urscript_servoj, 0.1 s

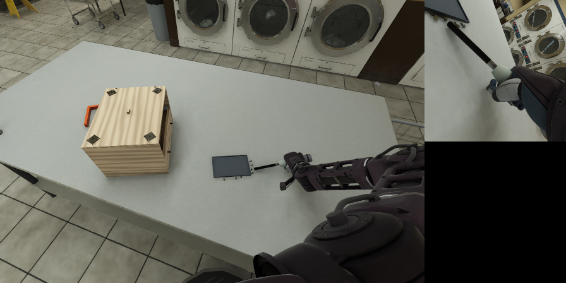R joints 20 73 -78 86 -22 -40 107, 362 -496 11, 8 -37 -93, 96 -22 17, 0, tips 30 53 86, 17 30 59, 5 28 59, -7 26 55, -18 24 54. Torso joints 744. Base. Head -26 51. Camera 118 -37 699, 56 -27 -78, -44 -90 0
servoj([0.3496, 1.2760, -1.3685, 1.5051, -0.3873, -0.7054, 1.8748])
rq_move(255)
set_thumb([0.030, 0.053, 0.086])
set_index([0.017, 0.030, 0.059])
set_middle([0.005, 0.028, 0.059])
set_ring([-0.007, 0.026, 0.055])
set_little([-0.018, 0.024, 0.054])
set_torso([0.744])
set_base([0.000, 0.000, 0.0000])
set_head([-0.4503, 0.8972])

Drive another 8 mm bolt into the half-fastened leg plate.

servoj([0.3482, 1.2823, -1.3674, 1.5091, -0.3875, -0.7026, 1.8772])
set_thumb([0.028, 0.056, 0.085])
set_index([0.018, 0.040, 0.047])
set_middle([0.005, 0.037, 0.049])
set_ring([-0.008, 0.036, 0.046])
set_little([-0.018, 0.033, 0.038])
set_base([0.000, 0.000, 0.0004])
set_head([-0.4484, 0.8970])
